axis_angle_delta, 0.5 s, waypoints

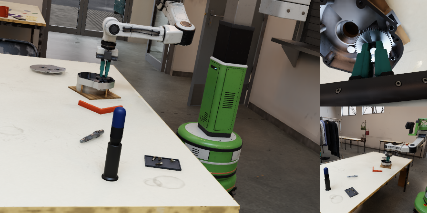R 682 299 97, 2 -1 -100, -100 9 -2, 11. Base. Camera 1095 2284 553, -33 -91 -27, -94 29 17

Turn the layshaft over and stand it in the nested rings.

position: -0.1 0.0 -0.1; rotation: -0.06 -0.53 0.84 0.1; gripper: 0.0
base: 0.0 0.0 0.0
